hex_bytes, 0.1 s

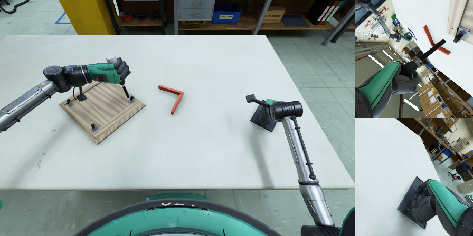R 366 554 365, 2 100 3, 52 -4 85, 0, tips 18 41 106, 20 53 108, 7 45 63, -10 43 56, -22 42 51. L -192 367 482, 42 7 91, -89 -15 42, 0, tips 35 -64 102, 20 -38 68, 5 -36 68, -9 -33 63, -22 -31 61. Base. Head 0 52. Camera 562, 0 84 54, 100 0 0

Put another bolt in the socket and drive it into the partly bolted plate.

8008027DA800800800FFF80080080080080080080080080080080080080080080078F8117F7800800800FFF800800800800800800800800800800800800800800800800800800800800
